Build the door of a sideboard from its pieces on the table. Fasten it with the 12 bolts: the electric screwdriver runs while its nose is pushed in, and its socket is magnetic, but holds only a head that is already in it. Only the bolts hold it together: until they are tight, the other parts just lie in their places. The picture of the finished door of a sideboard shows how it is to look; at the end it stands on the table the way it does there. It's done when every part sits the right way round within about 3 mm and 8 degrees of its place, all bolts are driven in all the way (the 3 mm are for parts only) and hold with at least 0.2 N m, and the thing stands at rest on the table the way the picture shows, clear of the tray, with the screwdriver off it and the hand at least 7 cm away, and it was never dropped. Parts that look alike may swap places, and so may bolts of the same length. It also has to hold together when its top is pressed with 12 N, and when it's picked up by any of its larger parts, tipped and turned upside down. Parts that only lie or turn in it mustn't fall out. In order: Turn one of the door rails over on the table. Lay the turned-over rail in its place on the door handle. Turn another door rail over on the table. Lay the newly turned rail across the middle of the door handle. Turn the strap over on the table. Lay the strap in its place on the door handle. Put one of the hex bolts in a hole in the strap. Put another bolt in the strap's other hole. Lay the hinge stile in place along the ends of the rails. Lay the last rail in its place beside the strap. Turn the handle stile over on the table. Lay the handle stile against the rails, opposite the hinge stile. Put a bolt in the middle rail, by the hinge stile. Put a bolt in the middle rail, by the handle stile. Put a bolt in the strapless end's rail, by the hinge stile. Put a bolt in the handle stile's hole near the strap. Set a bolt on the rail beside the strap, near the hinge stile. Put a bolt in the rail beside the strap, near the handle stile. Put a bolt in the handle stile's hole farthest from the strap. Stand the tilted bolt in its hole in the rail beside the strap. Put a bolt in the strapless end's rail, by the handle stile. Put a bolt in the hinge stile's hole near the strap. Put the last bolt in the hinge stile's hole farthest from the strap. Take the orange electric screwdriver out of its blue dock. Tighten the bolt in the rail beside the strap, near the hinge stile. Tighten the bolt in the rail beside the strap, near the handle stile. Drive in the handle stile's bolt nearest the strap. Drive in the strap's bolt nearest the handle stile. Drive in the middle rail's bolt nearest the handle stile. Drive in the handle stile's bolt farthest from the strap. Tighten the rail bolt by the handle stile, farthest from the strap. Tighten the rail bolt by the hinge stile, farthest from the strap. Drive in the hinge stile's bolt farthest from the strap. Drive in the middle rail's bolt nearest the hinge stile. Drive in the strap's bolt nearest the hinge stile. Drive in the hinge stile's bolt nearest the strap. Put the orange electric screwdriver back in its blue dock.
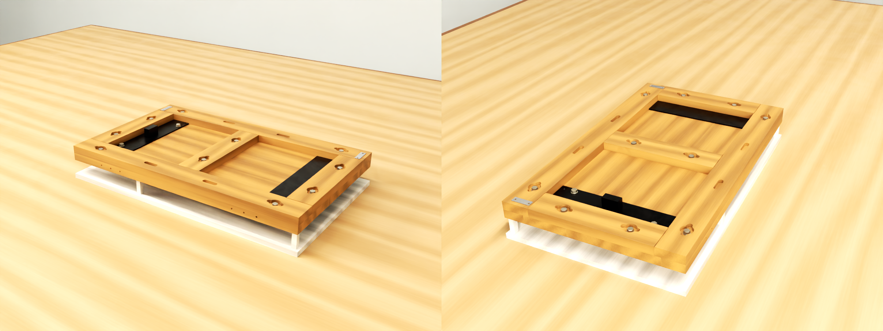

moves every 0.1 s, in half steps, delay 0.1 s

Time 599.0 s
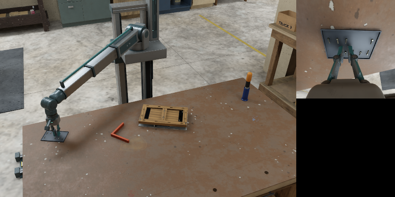C535 R347805592500600500400500504011e360746613

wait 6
R500502500500500500489
hold
hold
hold
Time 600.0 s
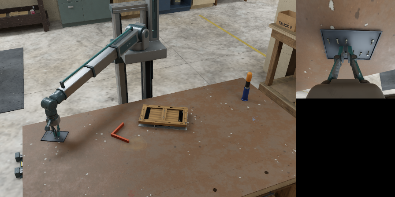C535 R347805592500600500400500504006e360746613

hold
hold
hold
hold
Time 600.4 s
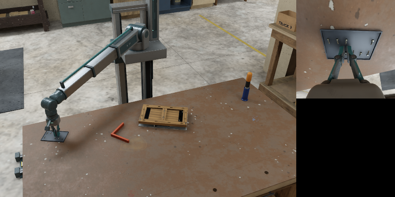C535 R347805592500600500400500504006e360746613

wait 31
R500494500
R501476502
R517460504496496498500
R551458517486490493500
R587468531476484487500
